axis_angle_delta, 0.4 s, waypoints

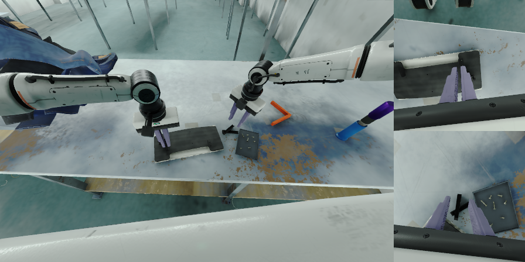R 534 -236 58, 9 5 -99, -80 -59 -10, 44. L 421 86 94, 1 0 -100, -11 99 0, 8. Base. Head -6 54. Camera 143 -8 541, 59 -6 -81, -10 -99 0

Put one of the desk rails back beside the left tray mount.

right position: 0.3 0.1 -4.1; rotation: 0.00 0.00 1.00 0.5; gripper: 2.4
left gripper: 0.9
base: 0.0 0.0 0.0
